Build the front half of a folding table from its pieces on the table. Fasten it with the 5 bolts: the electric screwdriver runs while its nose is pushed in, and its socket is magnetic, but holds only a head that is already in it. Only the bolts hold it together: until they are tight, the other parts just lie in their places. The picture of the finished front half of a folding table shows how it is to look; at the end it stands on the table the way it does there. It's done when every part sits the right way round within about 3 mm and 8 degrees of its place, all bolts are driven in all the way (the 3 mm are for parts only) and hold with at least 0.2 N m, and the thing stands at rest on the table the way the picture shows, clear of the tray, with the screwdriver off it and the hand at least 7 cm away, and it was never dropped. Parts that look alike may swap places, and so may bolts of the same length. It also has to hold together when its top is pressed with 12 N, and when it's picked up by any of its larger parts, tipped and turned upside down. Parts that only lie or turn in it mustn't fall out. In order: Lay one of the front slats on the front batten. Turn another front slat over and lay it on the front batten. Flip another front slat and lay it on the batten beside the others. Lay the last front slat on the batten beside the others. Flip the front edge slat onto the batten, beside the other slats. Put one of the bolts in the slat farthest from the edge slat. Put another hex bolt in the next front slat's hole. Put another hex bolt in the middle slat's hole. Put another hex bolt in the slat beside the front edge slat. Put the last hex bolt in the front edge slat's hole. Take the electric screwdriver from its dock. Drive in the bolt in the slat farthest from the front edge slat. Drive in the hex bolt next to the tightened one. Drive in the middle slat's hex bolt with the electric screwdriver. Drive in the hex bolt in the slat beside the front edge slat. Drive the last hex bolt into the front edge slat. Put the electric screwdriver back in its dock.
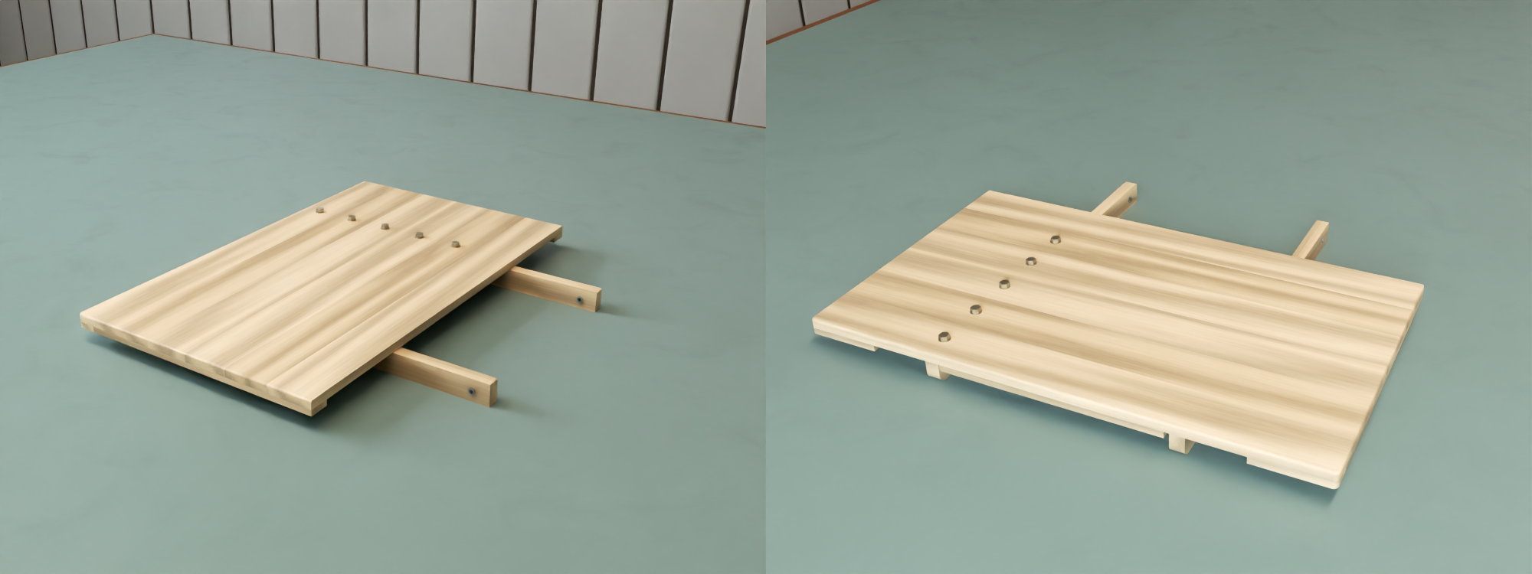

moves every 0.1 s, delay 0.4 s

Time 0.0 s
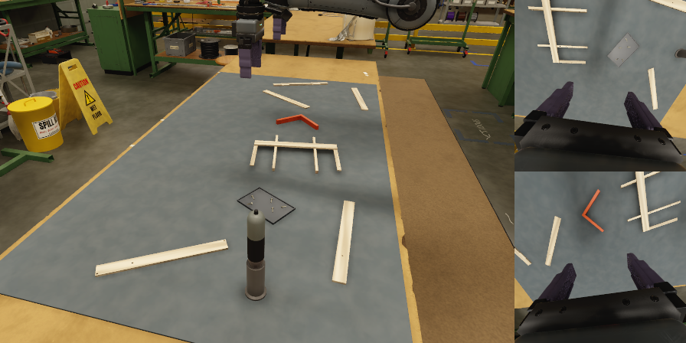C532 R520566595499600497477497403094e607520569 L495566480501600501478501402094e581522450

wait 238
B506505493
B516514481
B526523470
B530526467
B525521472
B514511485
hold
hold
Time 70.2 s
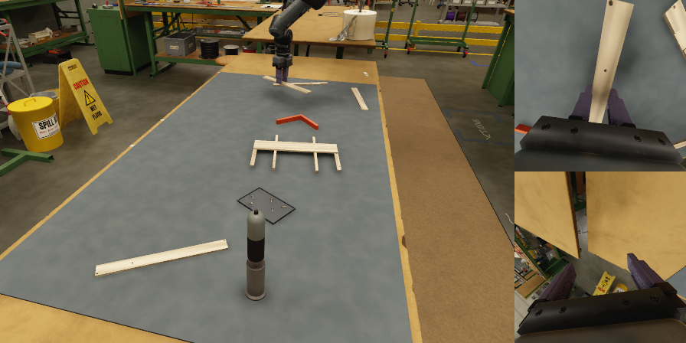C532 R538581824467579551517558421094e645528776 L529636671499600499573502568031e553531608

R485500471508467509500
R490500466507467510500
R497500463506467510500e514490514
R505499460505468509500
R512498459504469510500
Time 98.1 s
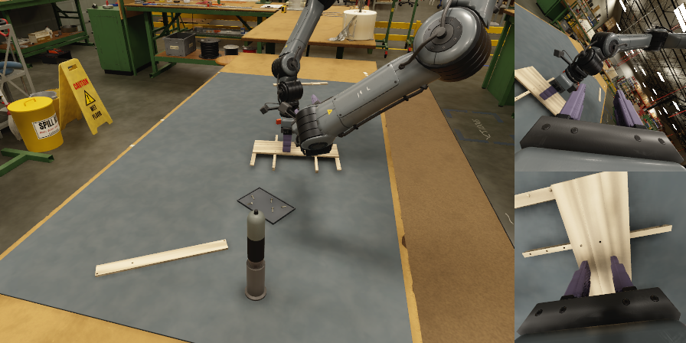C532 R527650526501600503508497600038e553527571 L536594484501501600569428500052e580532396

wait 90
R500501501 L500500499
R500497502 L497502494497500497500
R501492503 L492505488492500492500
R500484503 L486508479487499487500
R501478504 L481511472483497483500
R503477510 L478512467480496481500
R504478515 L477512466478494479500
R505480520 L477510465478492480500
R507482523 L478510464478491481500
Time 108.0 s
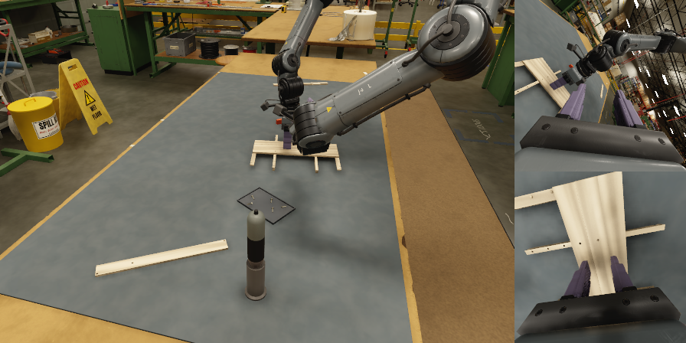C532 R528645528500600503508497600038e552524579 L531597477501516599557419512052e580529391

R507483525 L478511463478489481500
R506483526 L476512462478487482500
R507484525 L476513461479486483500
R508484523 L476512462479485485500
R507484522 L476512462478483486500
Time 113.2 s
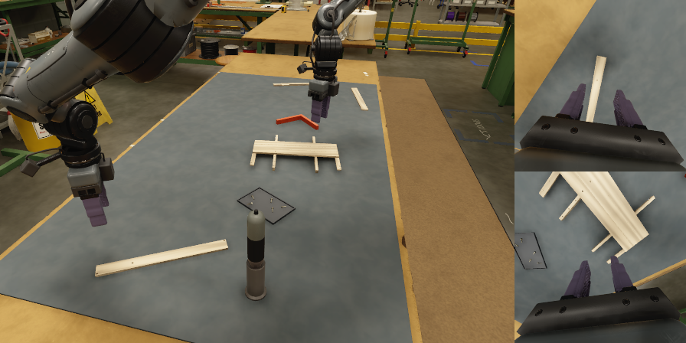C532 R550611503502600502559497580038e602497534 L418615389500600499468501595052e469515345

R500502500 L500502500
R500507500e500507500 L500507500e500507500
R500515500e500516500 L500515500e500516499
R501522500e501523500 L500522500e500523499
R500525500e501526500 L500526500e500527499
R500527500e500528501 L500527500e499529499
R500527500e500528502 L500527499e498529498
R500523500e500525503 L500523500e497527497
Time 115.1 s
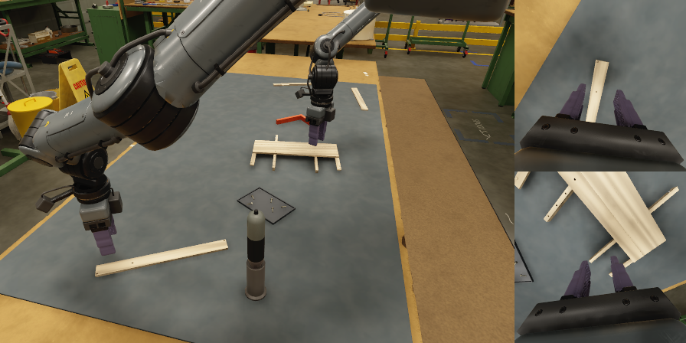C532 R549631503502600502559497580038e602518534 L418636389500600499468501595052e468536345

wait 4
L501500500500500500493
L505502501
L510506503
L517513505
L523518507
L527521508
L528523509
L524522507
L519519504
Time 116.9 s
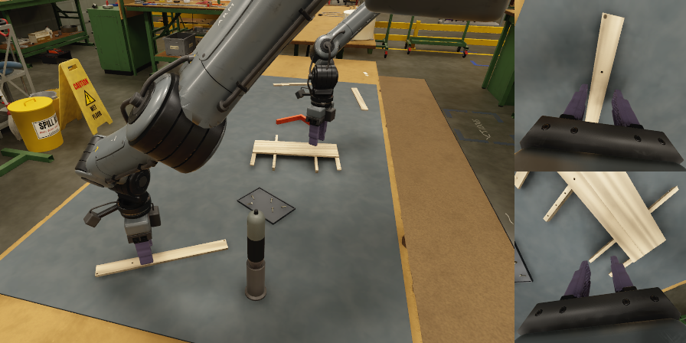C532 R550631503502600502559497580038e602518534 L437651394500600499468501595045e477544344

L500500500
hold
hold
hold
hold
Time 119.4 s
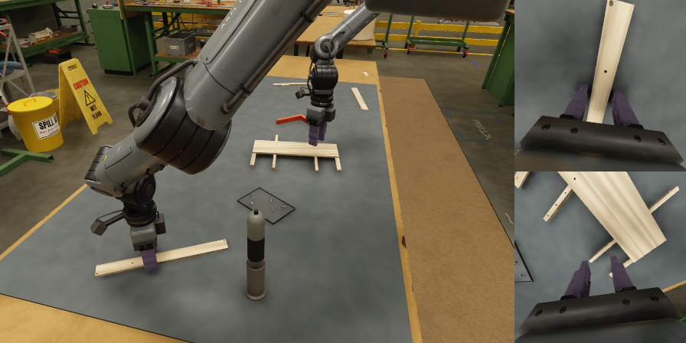C532 R549631503502600502559497580038e602518534 L437655393500600499468501595046e478545346

L501498499
L500499500
L499500501500500500483
hold
hold
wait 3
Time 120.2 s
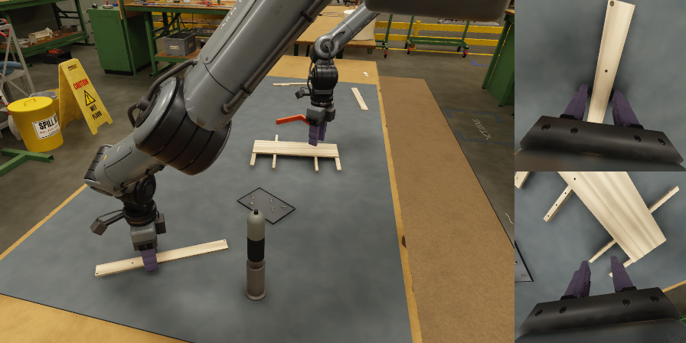C532 R549631503502600502559497580038e602518534 L438655393500600499468501595045e478545345

L500499500
L500496500500500500497
L500492499
L501484499
L503477500
L501472500
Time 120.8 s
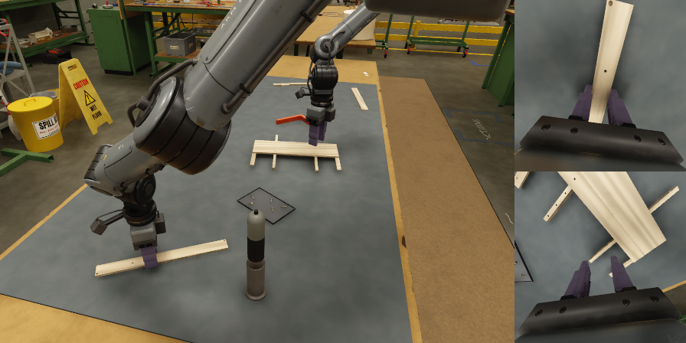C532 R550631503502600502559497580038e602518534 L438654393500600499468501595031e478545345

L499470501
L498474501
L499483500
L500492500
hold
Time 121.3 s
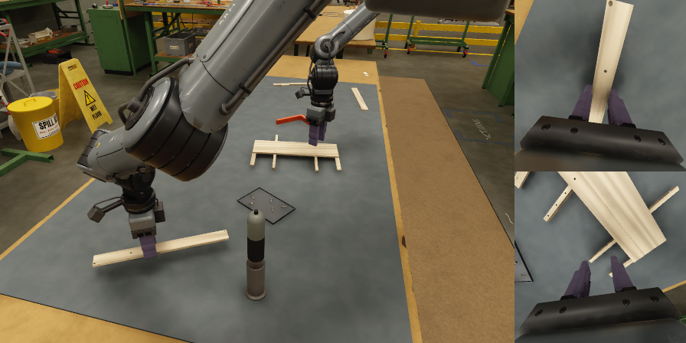C532 R550631503502600502559497580038e602518534 L438642393500600499468501595031e476542337

hold
hold
hold
hold
hold
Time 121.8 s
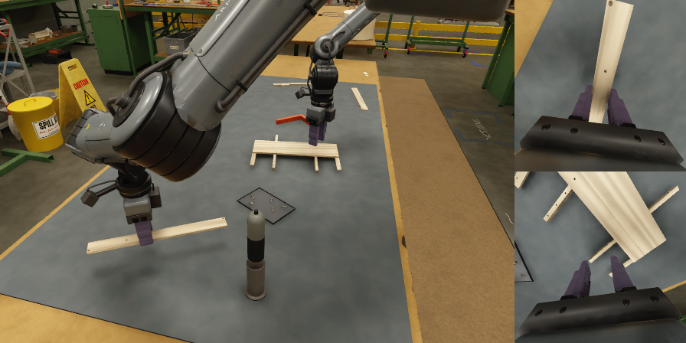C532 R549631503502600502559497580038e602518534 L438636393500600499468501595031e476541336

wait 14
R499500499499500501506 L501498500
R497499496497498502500 L505494502
R494497491493495505500 L511488506
R489494484488492509500 L519481511501502499500
R487492479484489512506 L526477516503504498500
R484490476482488516497 L531478520507509496500
R484489475482488518500 L533483521512514494500e502496486
R484488474482488519500 L534488521517519492500
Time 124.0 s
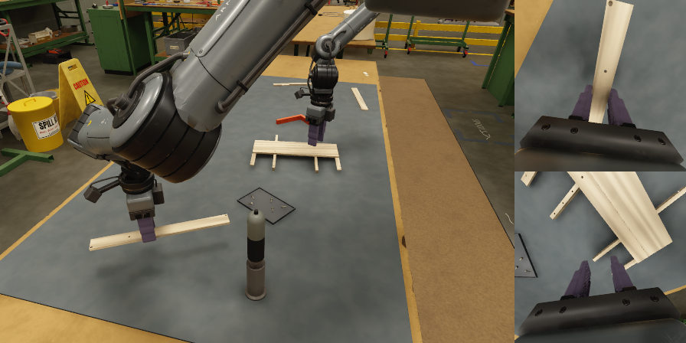C532 R547630500496600494555507583042e605517535 L441632395500600499469501595031e476541334

R482488474482488519507 L533491521521522492500
R483487474483489520500 L533492522523523493500
R483486474484490522500 L533492523524522495500
R485486475484491522500 L532493523525521497500
R485486475484492523500 L532493522526520498500
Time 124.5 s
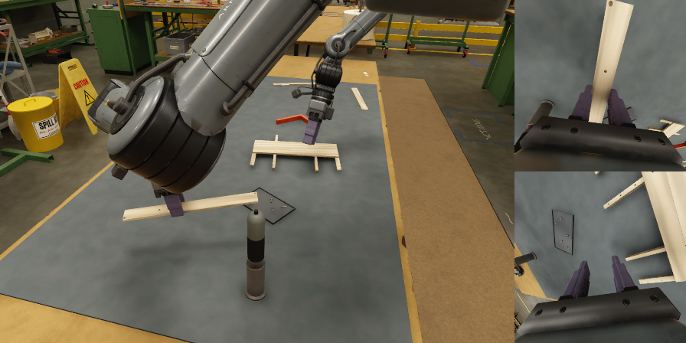C532 R539625487472587459526548584041e611516534 L459622406512597519493481598031e479540326

R484486476485493523500 L532492522528519499500
R483486476486494523500 L532492522529518501500
R484485477486495524500 L530492522529516503500
R486485477486496524500 L529491522529514503500
R487486477488498522500 L529492521530513504500
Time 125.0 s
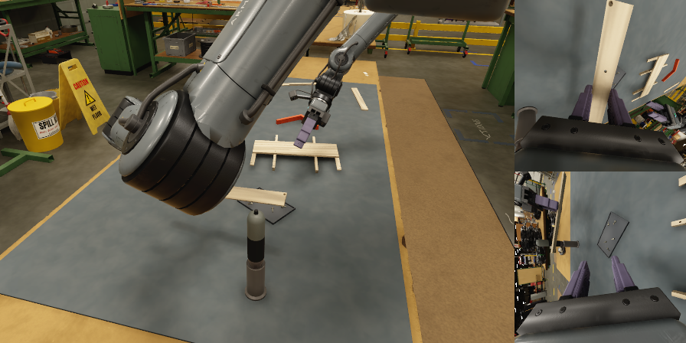C532 R531617473452553430485574566041e610523531 L477619418533579552528440575031e485541320

R486489477490499518500 L528491520531511505500
R485494477493500511500 L529491519531509506500
R484497477497500506500 L528490519531507506500
R485499478 L527490518530505506500
R487500481 L523491515527503506500
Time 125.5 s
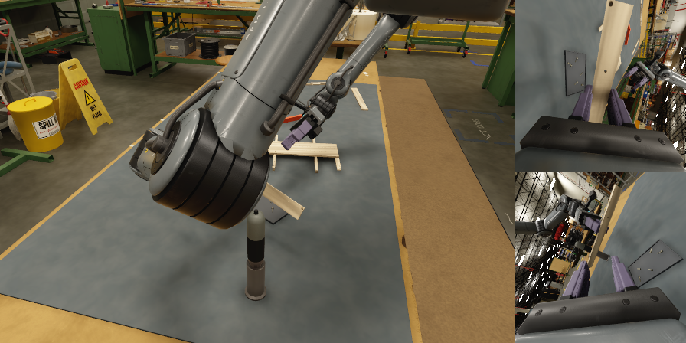C532 R522610461444510418448573545041e604536522 L493615430548545575548415521031e491546323

R490500486 L518494510520501505500
R493500491 L512496506512500503500
R497500496 L506498503506500501500
hold
hold
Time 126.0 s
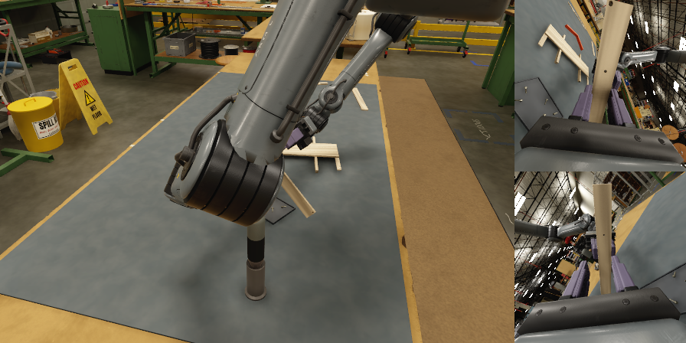C532 R515609449444502417442570541041e599542516 L507610440554506584557424469031e494552331

L500500500
hold
hold
hold
hold
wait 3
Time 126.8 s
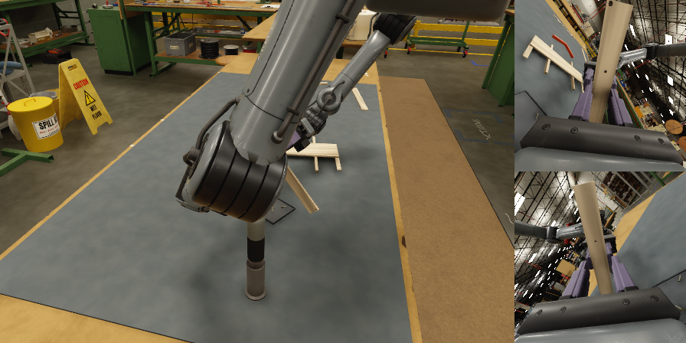C532 R513609447444502417442570541041e598542516 L510610441554501584559428463031e495553332

hold
R499500499
R499501496
R499501494
R499501494
R498500495
R497500496
R497500495
R497500495
R497500495
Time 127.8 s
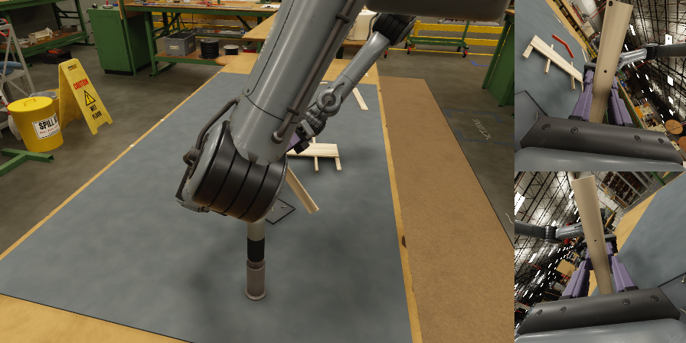C532 R513609445444502417442570541041e598543515 L510610441554501584559428463031e495553332

R497500495
R500500500 L500500500
hold
hold
hold
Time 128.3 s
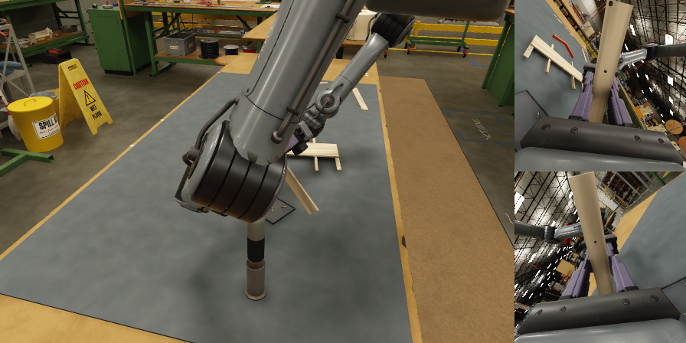C532 R511610443444502417442570541041e597544514 L509610440554501584559428463031e495553332

hold
hold
R500500500500500500486
hold
hold
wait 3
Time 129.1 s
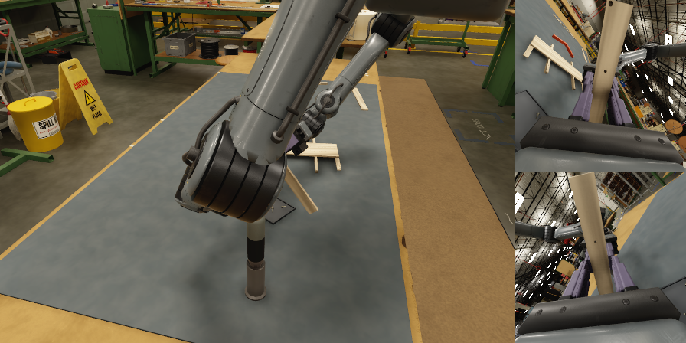C532 R511609443444502417442570541041e597544514 L509610441554501584559428463031e495553332

hold
hold
hold
hold
hold
hold
L500500500500500500516
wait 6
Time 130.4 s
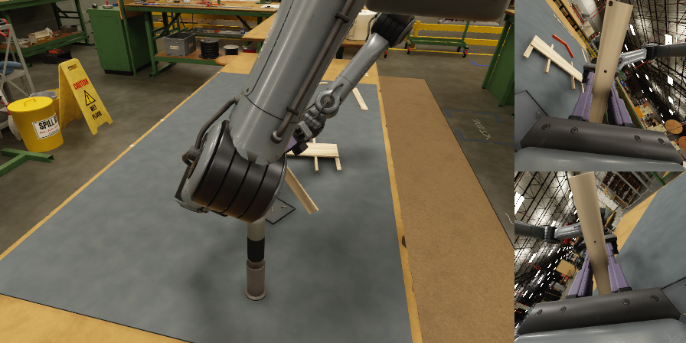C532 R511609443444502417442570541030e597544514 L509610441554501584559428463031e495553332

L499500498
L497500496500500500506
R501500502 L494500491
R503500504 L490500486
R504500507 L489500482
R505499509 L488501481
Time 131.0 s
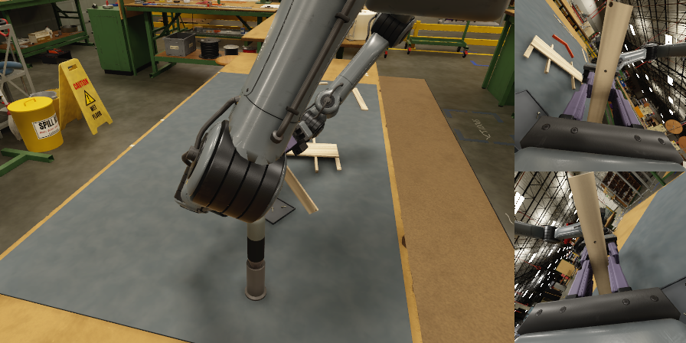C532 R512609443444502417442570541030e597544514 L509610440554501584559428463047e494552332

R504499507 L492500487
hold
hold
hold
hold
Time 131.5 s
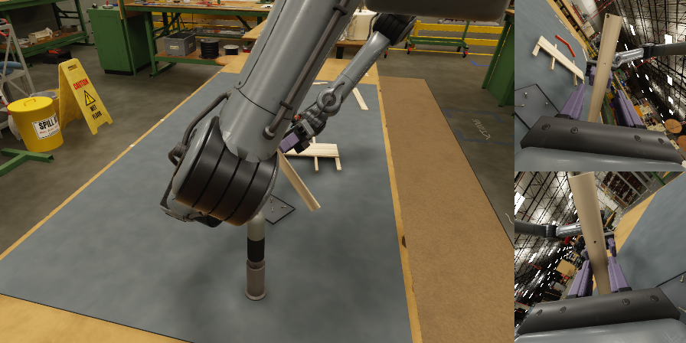C532 R514609446444502417442570541030e598542516 L503610431554501584559428463053e492549327

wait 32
R500501502500500499500
R501503508502501496500
R503507515506501491500
R504512524510501485500
R505516532514501481500
R507519536516502479500
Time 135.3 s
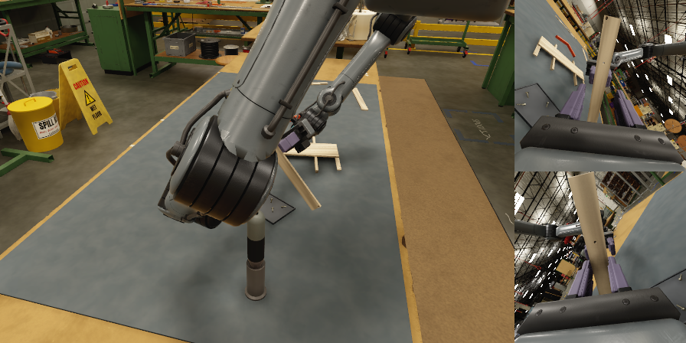C532 R514610448444505418444571543030e599542517 L503610431554501584559428463053e492549327

R509521538517503478500
R509520538518503478500
R507518539519502479500
R507517540520502481500
R508517540521502482500
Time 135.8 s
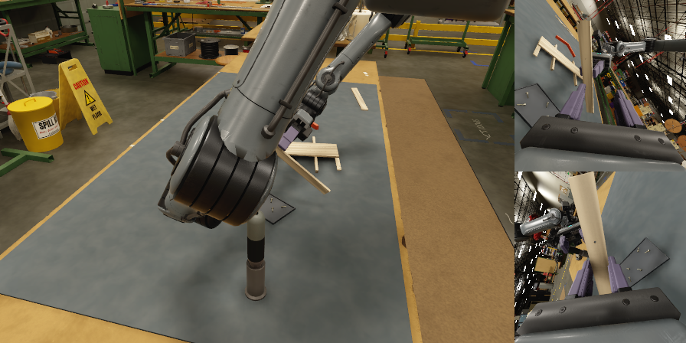C532 R517619465450545426472572563030e601530527 L503610431554501584559428463053e492549327

R509516539521502482500
R508514539522502483500
R507514539523501484500
R507514539523500485500
R508514539522500487500
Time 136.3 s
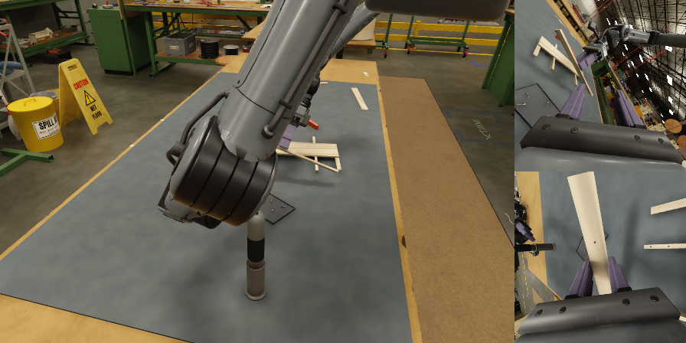C532 R521628487471584454499548588030e596521533 L503610431554501584559428463053e492549327

R509512535520500489500
R506508525515500492500
R503505515510500495500
R501503507
R500501502501500499500
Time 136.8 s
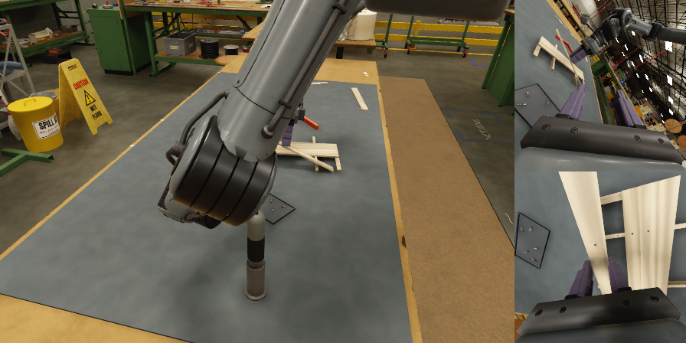C532 R525635508495600494508506599030e584520532 L503610431554501584559428463053e492549327

hold
hold
hold
hold
hold
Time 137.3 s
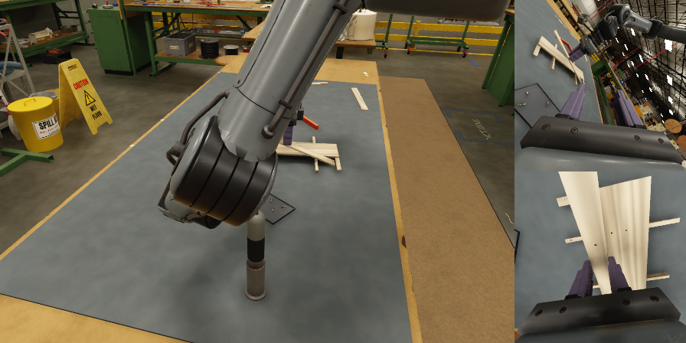C532 R526636512500600503508497600030e581520531 L503610431554501584559428463053e492549327

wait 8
R500502499
R500506499
R499513499
R499520499
R499522499
R500520500
R499514500
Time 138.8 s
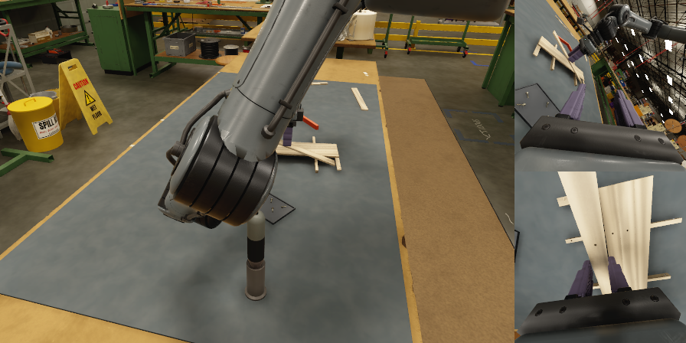C532 R526638512500600503508497600030e580522530 L503610431554501584559428463053e492549327

R500508501
R500509501
R501509501501500499507
R502508501
R502507501500500500500
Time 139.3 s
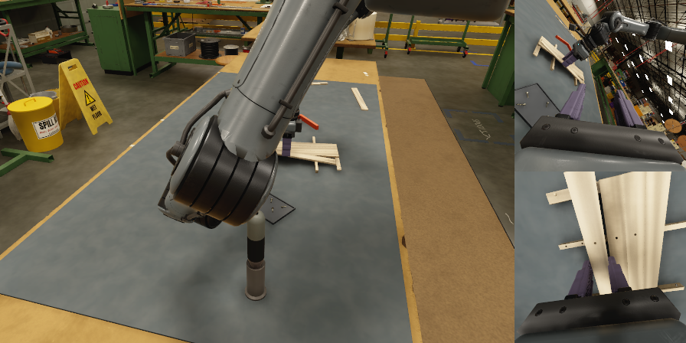C532 R526647511500600502508498600031e577526526 L503610431554501584559428463053e492549327

R502506501
hold
hold
hold
hold
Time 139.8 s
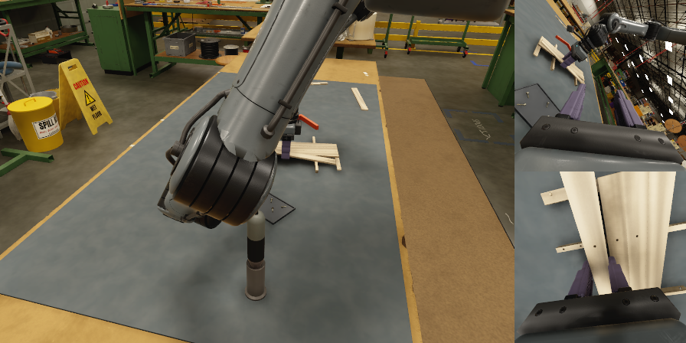C532 R525649512500600502509498600031e576528525 L503610431554501584559428463053e492549327

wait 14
R501502500
R500499500
R500498501
R500499502
R499499503
R499500503
hold
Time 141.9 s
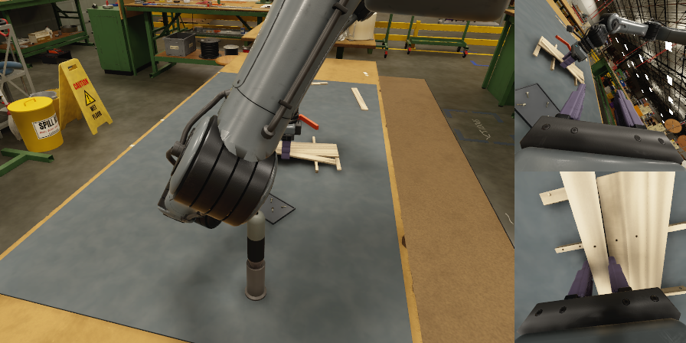C532 R525649512500600503509497600030e576528525 L503610431554501584559428463053e492549327

hold
R500500500500500500515
R500500500500500500508
hold
hold
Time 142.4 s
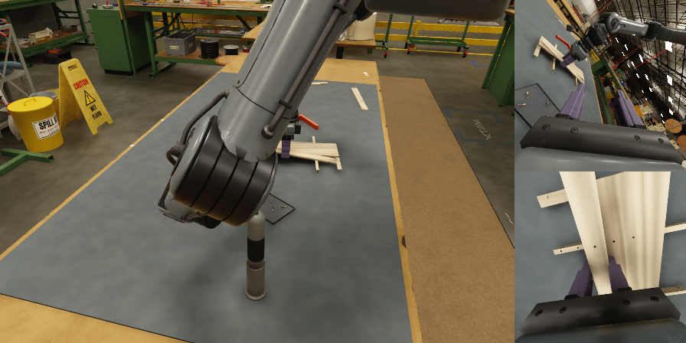C532 R525649513500600503509497600030e576527525 L503610431554501584559428463053e492549327

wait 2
R500498500
R500496501
R502496507
R507498517
R508500518
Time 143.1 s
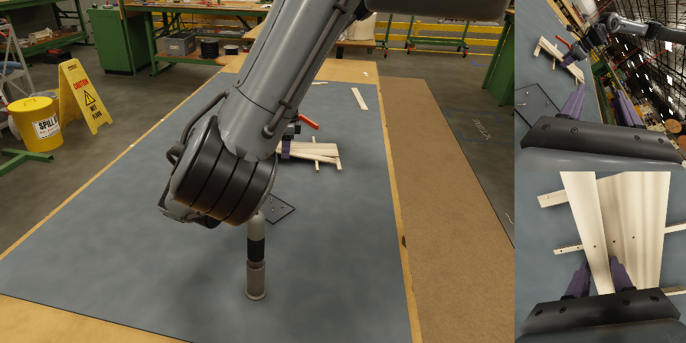C532 R525649513500600503509497600038e576527525 L503610431554501584559428463053e492549327

R504502510
R500504502500500500497
R500505500500499500509
R500504500
hold
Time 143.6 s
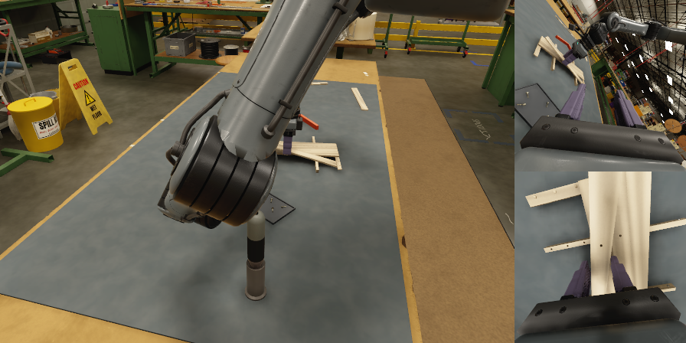C532 R527648519500600503509497600039e578526527 L503610431554501584559428463053e492549327

hold
hold
hold
hold
hold
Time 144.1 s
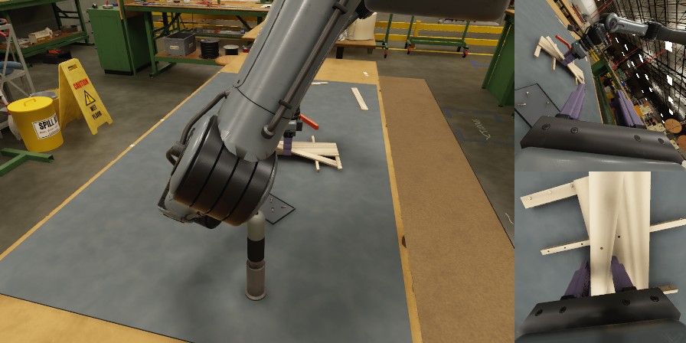C532 R527650519500600502508498600038e578526526 L503610431554501584559428463053e492549327

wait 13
R501499501
R501499500
R500499499
R499500498
R498500497
R497501497
R497501497
R498500498
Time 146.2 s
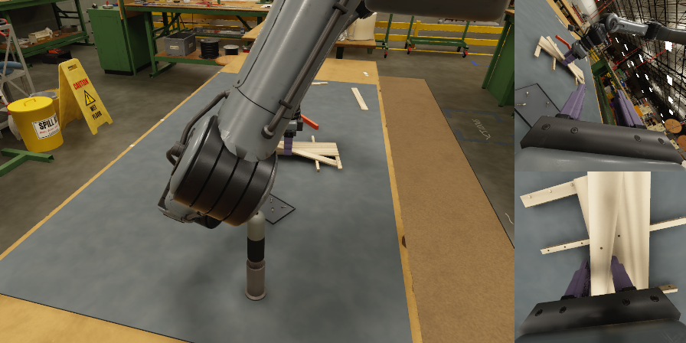C532 R527649519500600503508497600038e578526527 L503610431554501584559428463053e492549327

R499500498
R498500498
R497500498
hold
R499499499
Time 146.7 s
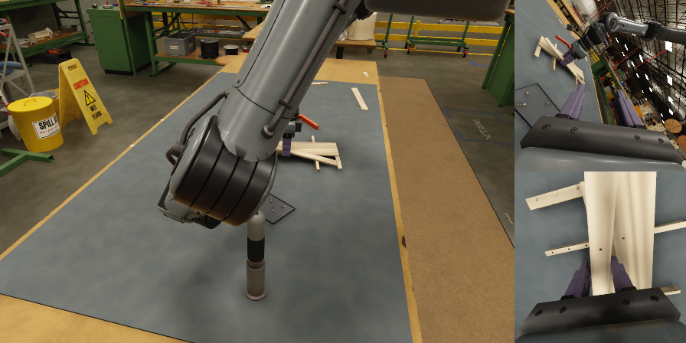C532 R526649517500600503508497600038e577527526 L503610431554501584559428463053e492549327

R499498500
R500496501
R503496503500499500500
R507497506500497500500
R507500507
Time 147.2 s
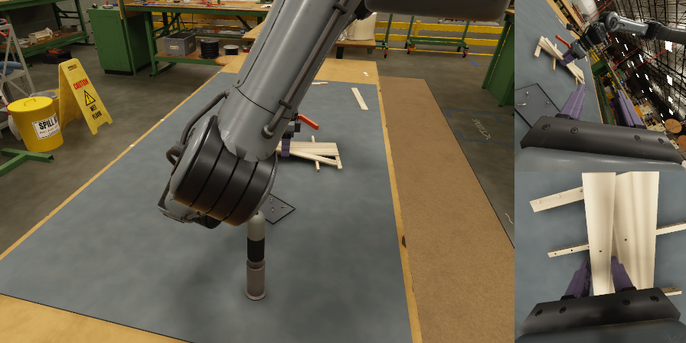C532 R525649517500600503508497600038e576527526 L503610431554501584559428463053e492549327

R503503504500499500500
R501504502
R502505501
R502504501
hold
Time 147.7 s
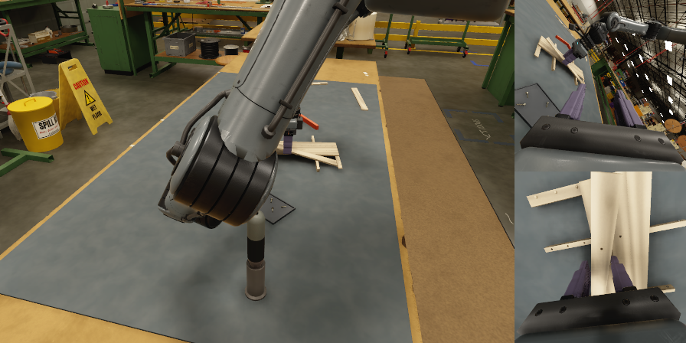C532 R527648519500600502505498600039e578525527 L503610431554501584559428463053e492549327

hold
hold
hold
hold
hold
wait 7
